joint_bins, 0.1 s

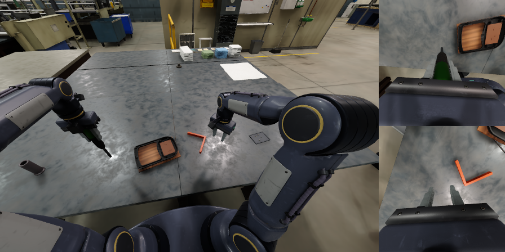R joints -32 21 -34 100 -10 62 54, 440 -231 173, 1 0 -100, 77 64 1, 40. L joints 15 13 14 83 -23 84 1, 443 329 270, 0 0 -100, 0 -100 0, 30. Torso joints 431. Base. Head -9 46. Camera 52 -14 685, 68 -11 -72, -16 -99 0

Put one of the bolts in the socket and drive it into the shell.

128 128 128 128 128 128 128 93 128 128 128 128 128 128 128 1 128 126 107 128 128 128
